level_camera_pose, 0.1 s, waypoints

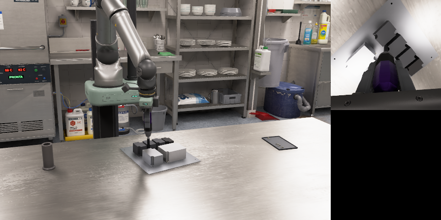R -62 443 1295, 2 99 12, 10 -13 99, 31. Base. Camera 595, 0 29 96, 100 -2 0
R484611574502599512510487599031 B500500500

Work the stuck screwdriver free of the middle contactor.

R484611574502599513510486599045
